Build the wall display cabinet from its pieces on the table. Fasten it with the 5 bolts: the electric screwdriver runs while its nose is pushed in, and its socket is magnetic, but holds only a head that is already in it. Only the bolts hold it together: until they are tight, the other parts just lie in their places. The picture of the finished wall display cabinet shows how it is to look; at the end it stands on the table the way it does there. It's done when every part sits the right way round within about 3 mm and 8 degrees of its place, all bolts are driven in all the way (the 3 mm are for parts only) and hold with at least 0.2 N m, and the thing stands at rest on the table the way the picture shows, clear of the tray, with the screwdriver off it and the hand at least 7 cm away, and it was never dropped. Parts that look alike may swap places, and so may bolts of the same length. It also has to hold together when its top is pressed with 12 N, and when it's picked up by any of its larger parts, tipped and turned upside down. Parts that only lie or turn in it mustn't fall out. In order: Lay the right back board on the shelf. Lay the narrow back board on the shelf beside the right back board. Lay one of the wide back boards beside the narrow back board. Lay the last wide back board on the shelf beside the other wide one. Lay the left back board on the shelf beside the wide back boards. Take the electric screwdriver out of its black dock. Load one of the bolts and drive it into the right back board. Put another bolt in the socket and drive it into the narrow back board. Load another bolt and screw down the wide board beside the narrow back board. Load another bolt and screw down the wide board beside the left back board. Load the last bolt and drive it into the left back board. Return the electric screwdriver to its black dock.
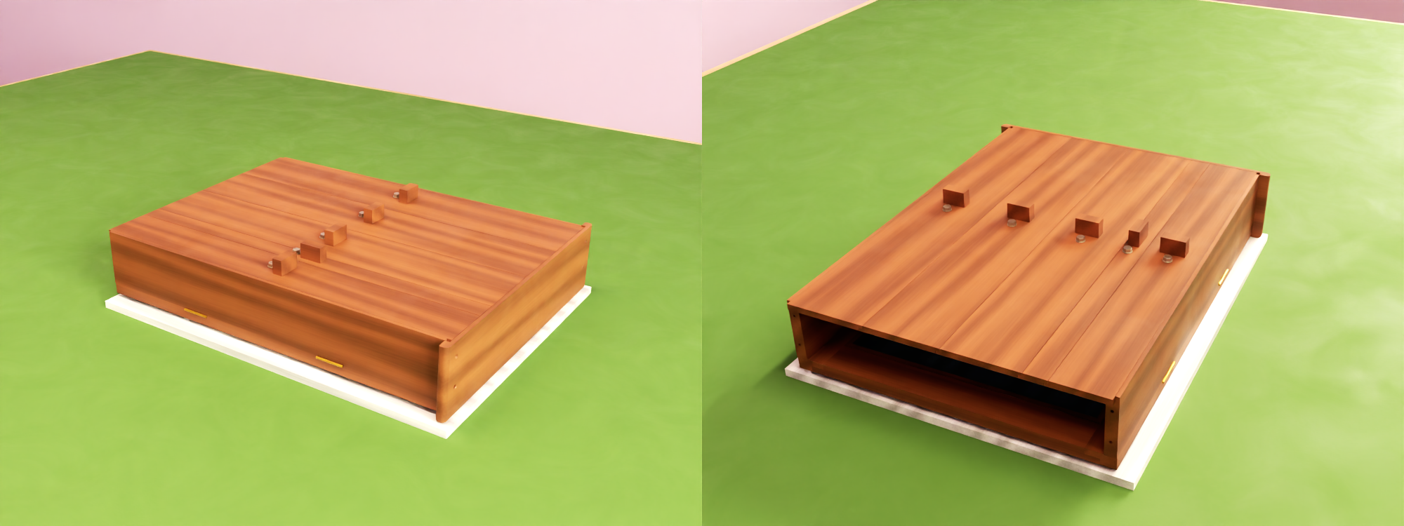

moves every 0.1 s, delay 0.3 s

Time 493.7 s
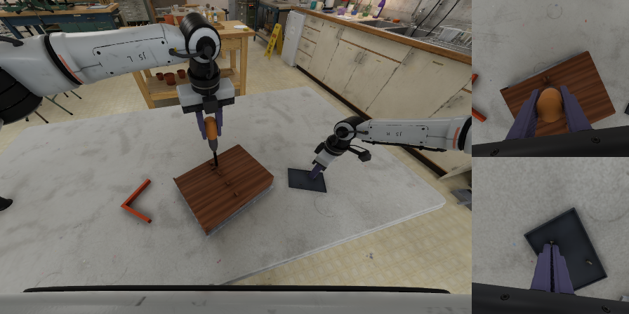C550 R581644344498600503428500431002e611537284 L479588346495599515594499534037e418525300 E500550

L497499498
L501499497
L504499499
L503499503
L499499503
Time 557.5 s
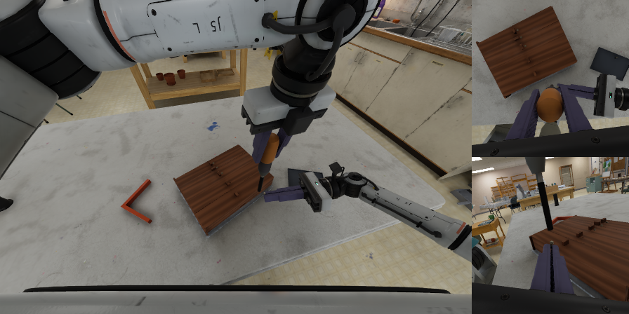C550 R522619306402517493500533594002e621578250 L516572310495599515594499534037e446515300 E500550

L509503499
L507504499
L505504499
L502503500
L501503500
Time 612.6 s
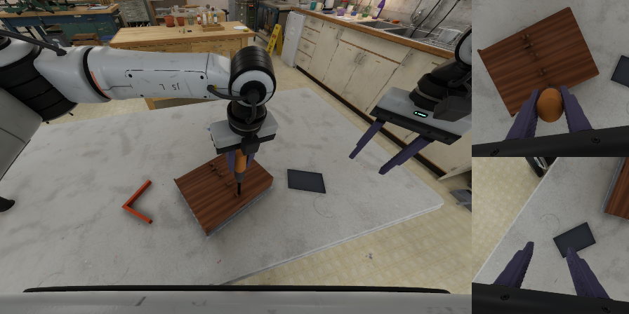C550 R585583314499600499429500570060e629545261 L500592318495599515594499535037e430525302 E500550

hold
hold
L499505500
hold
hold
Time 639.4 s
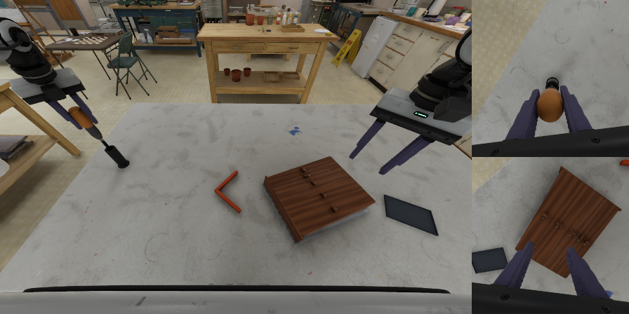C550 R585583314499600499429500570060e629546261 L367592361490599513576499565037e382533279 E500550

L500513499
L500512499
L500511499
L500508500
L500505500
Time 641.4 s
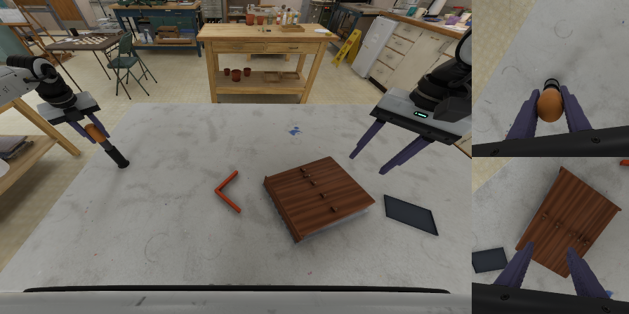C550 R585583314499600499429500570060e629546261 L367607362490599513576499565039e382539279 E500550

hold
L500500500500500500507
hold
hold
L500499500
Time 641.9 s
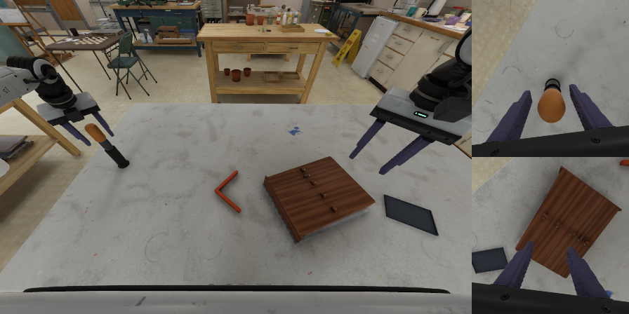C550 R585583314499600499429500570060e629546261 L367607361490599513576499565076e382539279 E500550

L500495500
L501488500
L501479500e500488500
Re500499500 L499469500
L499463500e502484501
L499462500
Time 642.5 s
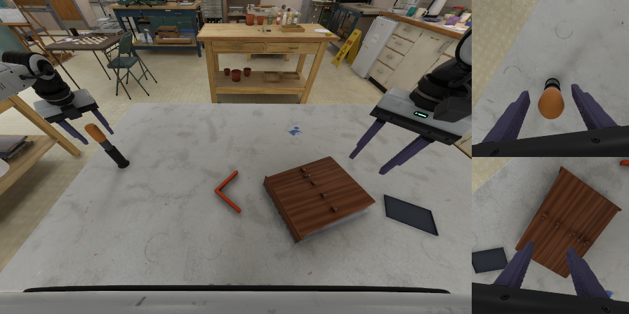C550 R585583314499600499429500570060e629546261 L367604361490599513576499565076e382538278 E500550

L500463500
L500474499
L500485500
hold
L501499501
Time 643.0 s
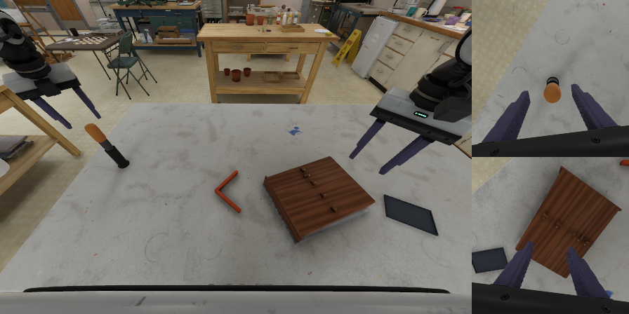C550 R585583314499600499429500570060e629546261 L367585361490599513576499565076e383530279 E500550

hold
L500500500
hold
hold
hold
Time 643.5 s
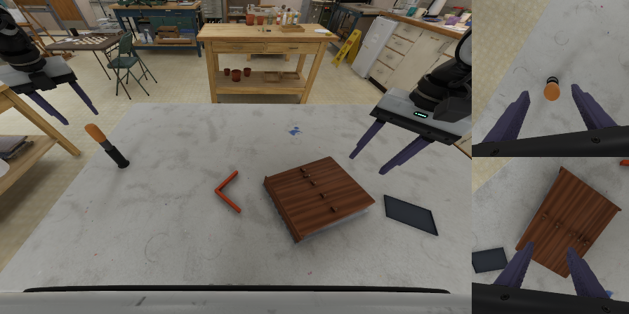C550 R585583314499600499429500570060e629546261 L367582361490599513576499565076e384528280 E500550

hold
hold
hold
hold
hold
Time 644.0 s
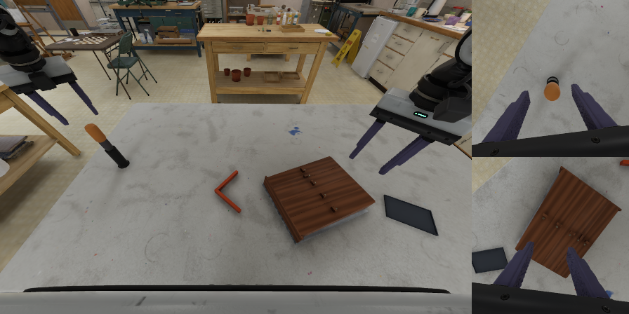C550 R585583314499600499429500570060e629546261 L367582361490599513576499565076e384528280 E500550

hold
hold
hold
hold
hold
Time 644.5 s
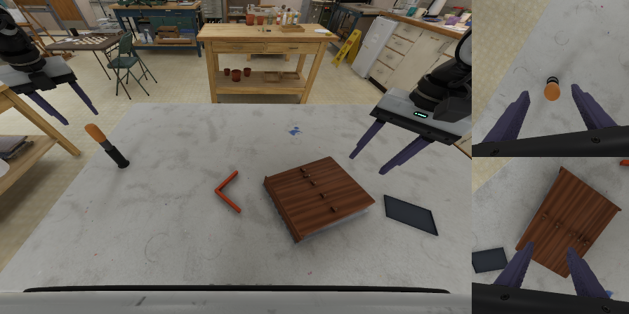C550 R585583314499600499429500570060e629546261 L367582361490599513576499565076e384528280 E500550

done
